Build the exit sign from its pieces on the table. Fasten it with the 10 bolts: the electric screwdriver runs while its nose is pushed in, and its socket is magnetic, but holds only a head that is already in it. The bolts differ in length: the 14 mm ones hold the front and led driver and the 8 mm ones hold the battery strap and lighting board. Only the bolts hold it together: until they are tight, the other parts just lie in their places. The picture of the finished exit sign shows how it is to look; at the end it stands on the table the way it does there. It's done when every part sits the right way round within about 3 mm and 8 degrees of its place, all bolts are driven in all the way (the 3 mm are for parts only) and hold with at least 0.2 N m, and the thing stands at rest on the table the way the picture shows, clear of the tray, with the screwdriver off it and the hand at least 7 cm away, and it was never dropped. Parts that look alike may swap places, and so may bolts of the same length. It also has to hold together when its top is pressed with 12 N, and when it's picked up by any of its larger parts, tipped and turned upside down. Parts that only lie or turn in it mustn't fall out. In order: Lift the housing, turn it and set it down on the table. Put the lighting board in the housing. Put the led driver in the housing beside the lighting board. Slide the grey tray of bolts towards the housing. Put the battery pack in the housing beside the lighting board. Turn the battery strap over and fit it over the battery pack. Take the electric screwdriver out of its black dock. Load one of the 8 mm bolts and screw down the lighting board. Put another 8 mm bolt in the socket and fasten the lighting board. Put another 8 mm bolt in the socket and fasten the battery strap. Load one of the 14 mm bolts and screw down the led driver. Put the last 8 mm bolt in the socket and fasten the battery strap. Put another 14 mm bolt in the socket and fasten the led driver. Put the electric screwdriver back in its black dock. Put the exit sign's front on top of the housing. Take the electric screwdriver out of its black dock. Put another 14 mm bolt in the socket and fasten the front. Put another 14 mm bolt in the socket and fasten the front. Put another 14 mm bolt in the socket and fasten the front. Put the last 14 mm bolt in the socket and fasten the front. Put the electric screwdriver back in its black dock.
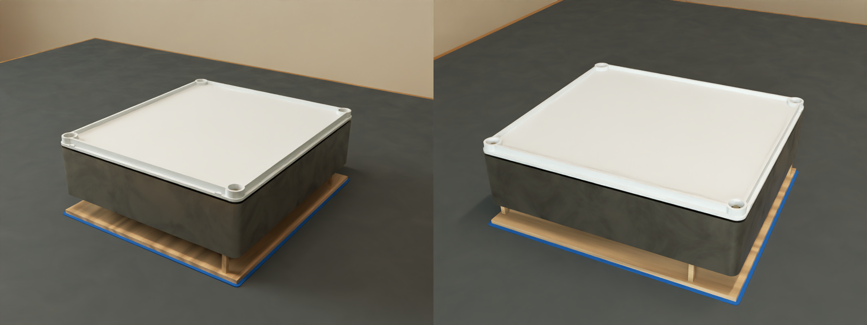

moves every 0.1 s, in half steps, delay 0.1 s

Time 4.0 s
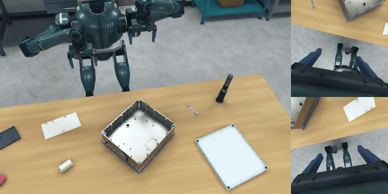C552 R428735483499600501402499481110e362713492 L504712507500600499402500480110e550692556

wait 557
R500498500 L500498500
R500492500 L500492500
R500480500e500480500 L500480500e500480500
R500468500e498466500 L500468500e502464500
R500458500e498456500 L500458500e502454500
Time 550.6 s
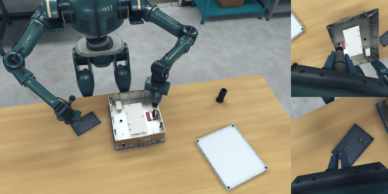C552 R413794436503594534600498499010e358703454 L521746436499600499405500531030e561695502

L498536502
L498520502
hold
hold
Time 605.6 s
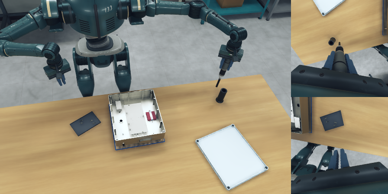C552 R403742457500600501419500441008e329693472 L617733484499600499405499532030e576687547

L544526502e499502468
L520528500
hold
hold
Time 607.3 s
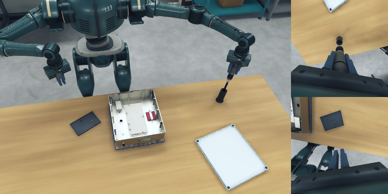C552 R403742457500600501419500441008e330693472 L628742485500600500405500531030e576688539

L500554498
L500556500
L500556500
L500552502
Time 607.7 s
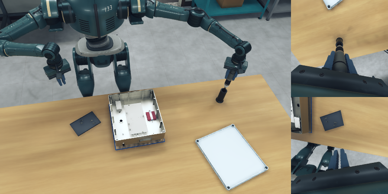C552 R403742457500600501419500441008e330693472 L628754485500600500405500531030e575692538

L500544502
L500532500
L500518500
L500510500
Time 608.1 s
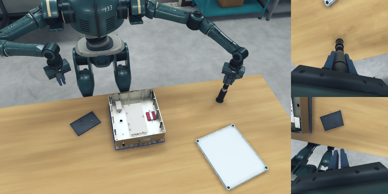C552 R403742457500600501419500441008e330693472 L628764485500600500405500531030e575695536

L500508500
L500506500
hold
L498502500
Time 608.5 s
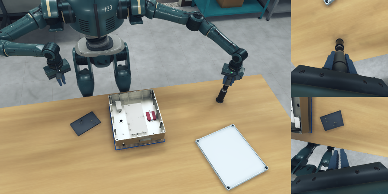C552 R403742457500600501419500441008e330693472 L629766485500600500405500531030e574696535

hold
hold
hold
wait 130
L500502500500500500515
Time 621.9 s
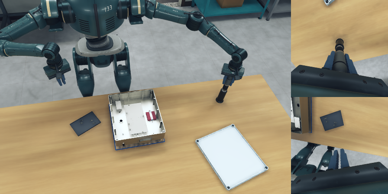C552 R403742457500600501419500441008e330693472 L628766485501600500405501531030e574696536

hold
L500502500
hold
L500498500500500502506
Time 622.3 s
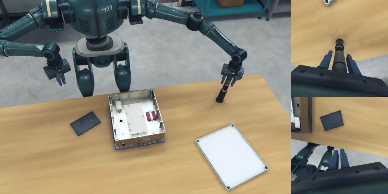C552 R403742457500600501419500441008e330693472 L628766485501600500405501531045e574696536

L500486500
L502470500500500500504
L502450502
L500434500
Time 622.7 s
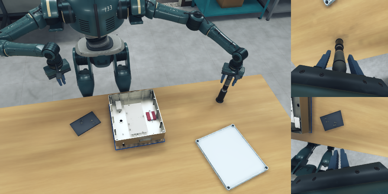C552 R403742457500600501419500441008e330693472 L628765485500600500405500531055e575695536

L498420502
L494412499
L468432497
L430464495500498500503
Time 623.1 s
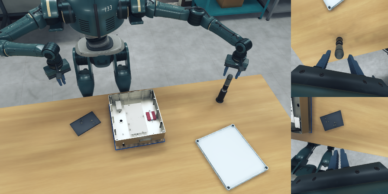C552 R403742457500600501419500441008e330693472 L628750485501600500405501531055e575690539

L406488495
L398498494
L396502492500498502500
L396504492
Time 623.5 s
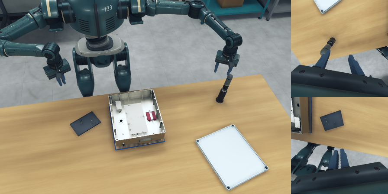C552 R403742457500600501419500441008e330693472 L611742484501600500405501530058e576687551

L394504494500498502500
L394502496500496502505
L396502494
L398502494
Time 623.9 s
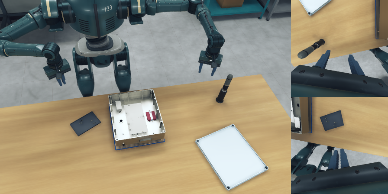C552 R403742457500600501419500441008e330693472 L592742483502600499404502529058e575685557

L400502493502498502500
L400502493502498502505
L398502490500498502500
L398500494500498502497
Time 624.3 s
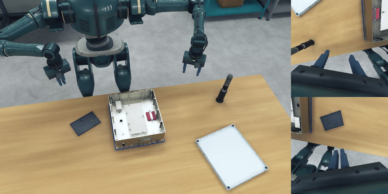C552 R403742457500600501419500441008e330693472 L571742482501600500404501527063e575685556

L396498494500498502500
L394498492500498502500e502508456
Re500500500 L394500492
L396502496500498502500e500512438
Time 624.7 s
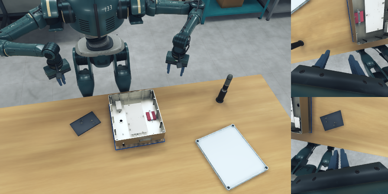C552 R403741457499600501419500441008e330692472 L546742480501600499403501525060e576688549

L398502496
L400496495500498500500
L406500497502498500500
L416500496
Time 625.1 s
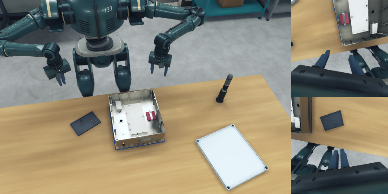C552 R403741457500600501419500441008e330694472 L527742479500600499403501524060e575691535

L434500496500498502500
L454500498
L474500500
hold
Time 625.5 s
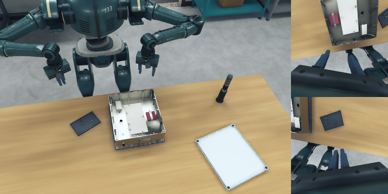C552 R403742457500600501419500441008e330694472 L510742478500600499403500523060e571693522

hold
hold
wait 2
B500502500
B500504500
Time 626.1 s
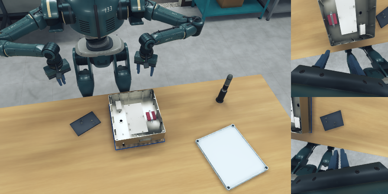C552 R403742457500600501419500441008e330694472 L508742478500600499403500523060e571694520

B500507500
B500509500
B500512500
B500514500
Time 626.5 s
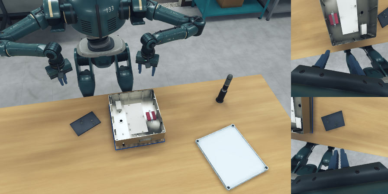C552 R405742457500600501419500441008e332694472 L511742479500600499403500523060e574694521

B500516500
B500519500
B500521500
B500523500
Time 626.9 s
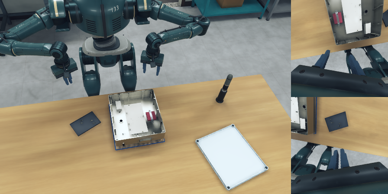C552 R412742459500600501419500441008e339694473 L517742480500600499403500523060e580694522

B500525500
B500528500
B500530500
B500531500
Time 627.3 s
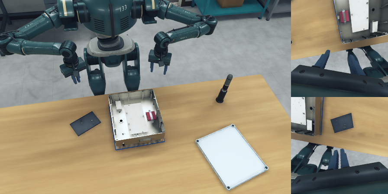C552 R422742461500600501419500441008e349694476 L528742482500600499403500523060e591694524

B500532499
B500534499
B500536500
B500537500
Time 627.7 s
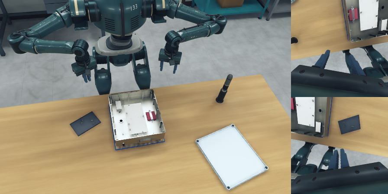C552 R434742463500600501419500441008e362694478 L539742485500600499403500523060e604694527

B500538500
B500538500
B500539500
B500540500
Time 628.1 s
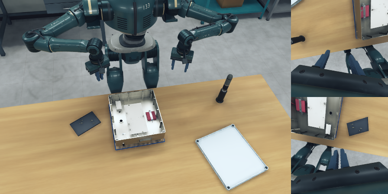C552 R452742467500600501419500441008e378694482 L557742488500600499403500523060e620694530

B500541500
B500541500
B500541499
B500542499
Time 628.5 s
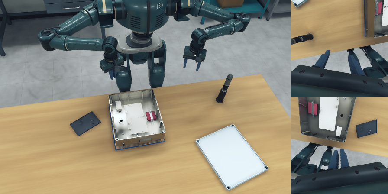C552 R469742470500600501419500441008e395694485 L574742492500600499403500523060e637694533

B500542500
B500541500
B500540500
B500539500
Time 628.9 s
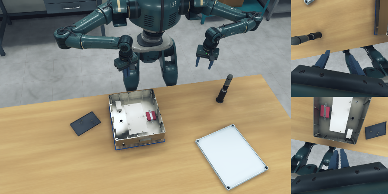C552 R486742474499600501419500441008e412694489 L591742495500600499403500523060e654694537

B500539500
B500538500
B500537500
B500535500
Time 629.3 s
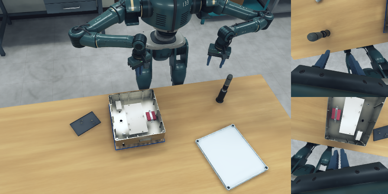C552 R500742476500600501419500441008e429694492 L605742498500600499403500523060e670694540

B500534500
B500533500
B500531500
B500529499
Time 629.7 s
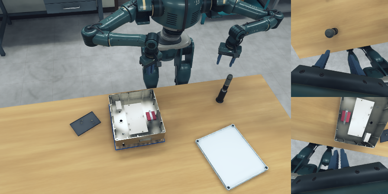C552 R516742480500600501419500441008e443694495 L622742501500600499403500523060e685694543

B500527499
B500526500
B500524500
B500521500
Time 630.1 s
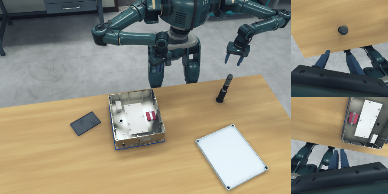C552 R526742482500600501419500442008e454694497 L632742503500600499403500523060e696694545

B500519500
B500516500
B500514500
B500512500
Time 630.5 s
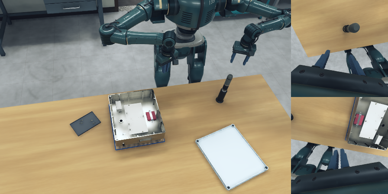C552 R536742484500600501419500442008e463694499 L641742505500600499403500523060e704694547

B500510500
B500507500
B500504500
hold
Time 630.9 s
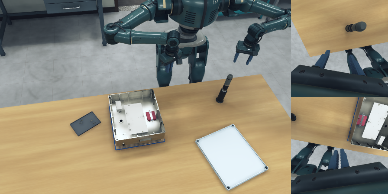C552 R540742484499600501419500442008e467694499 L645742506500600499403500523060e708694547

hold
hold
hold
hold
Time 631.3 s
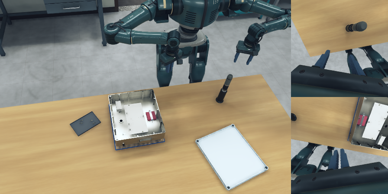C552 R540742484500600501419500442008e467694500 L646742506500600499403500523060e709694547

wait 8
R504502496500500500512
R513510489498500500500
R524516480496502498526
R530520475494502497500
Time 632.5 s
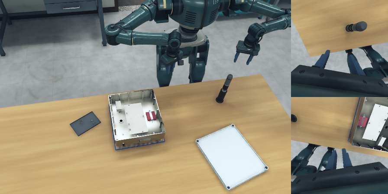C552 R542743483500600500419500442022e468694499 L646742506500600499403500523060e709694547

R533522471492502497523
R535524471492502495500
R533522471494504495521
R533522473494504497500
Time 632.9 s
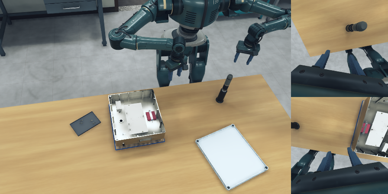C552 R548747478502600495418499443050e473697494 L646742506500600499403500523060e709694547

R533522473494502497520
R533522473492502495500
R533524469492502495520
R537526465492502497500
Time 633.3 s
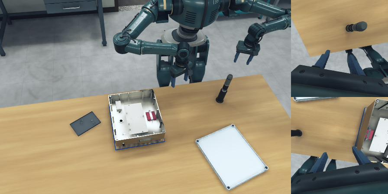C552 R556752471505599490416499445083e479700490 L646742506500600499403500523060e709694547

R542530458492504495519
R551536453490504495500
R559542447489504493508
R566546442487506493500
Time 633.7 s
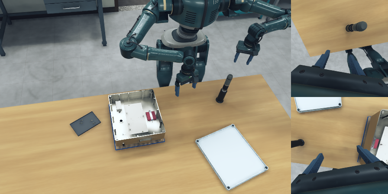C552 R566759462507599485415498447110e487704486 L646742506500600499403500523060e709694547

R566548440487506493500
R566546440487504493500
R566544440487504493500
R566546442487504491500
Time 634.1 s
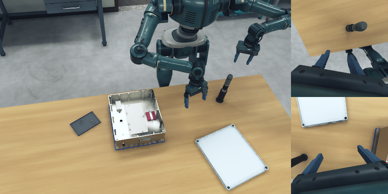C552 R578768450511597476413497450110e499710482 L646742506500600499403500523060e709694547

R568546440487506491500
R570544440485506491500
R572546442487504493500
R570548442487504493500
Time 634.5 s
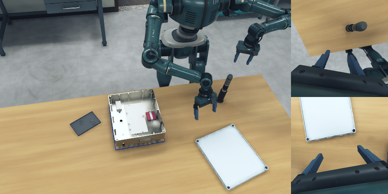C552 R594779436515593466411498455110e514716481 L646742506500600499403500523060e709694547

R566546440487504491500
R559544445487504491500
R553538453489504493500
R539526468492502495500
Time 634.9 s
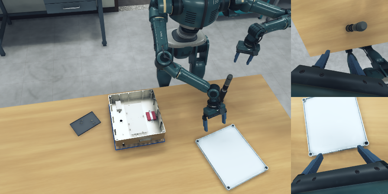C552 R607789425519589458410499457110e531720483 L646742506500600499403500523060e709694547

R524514478494502495500
R511506489
hold
hold
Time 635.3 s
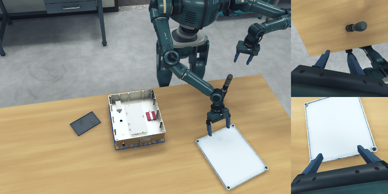C552 R612792421521587455409500458110e541721485 L646742506500600499403500523060e709694547

hold
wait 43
R498512500
R498530500
R500538500
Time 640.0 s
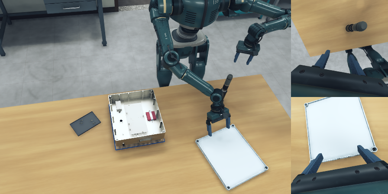C552 R612793421521587455409500458110e541722485 L646742506500600499403500523060e709694547

R502536502
R500528504500500502500
R497518506
R493508515500498500500
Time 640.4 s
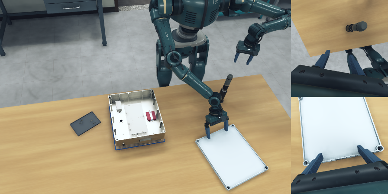C552 R612800421520587455409499458110e545724488 L646742506500600499403500523060e709694547

R481504526500494500500
R470502537500492500500
R461504549502490500500
R457506552502490502500
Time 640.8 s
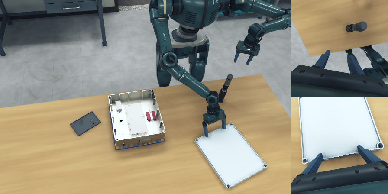C552 R610801424521587455410499456110e537726486 L646742506500600499403500523060e709694547

R455506550502488502500
R455506550504488502500
R453506550504488502500e433508508
R453508552502488504500
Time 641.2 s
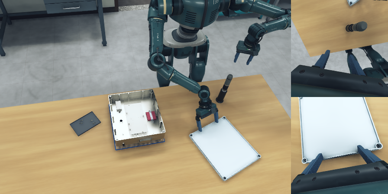C552 R601800435526586457414500450110e521726486 L646742506500600499403500523060e709694547

R451508550502488502500
R456498542500488500500
R458500540502490500500
R461500534502492500500
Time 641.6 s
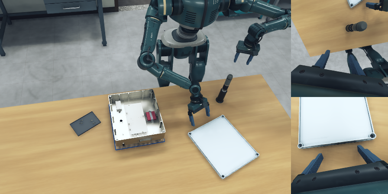C552 R592801444528587459418500443110e508727488 L646742506500600499403500523060e709694547

R463502527500492500500
R470502523500492500500
R476502520
R487500513500498500500
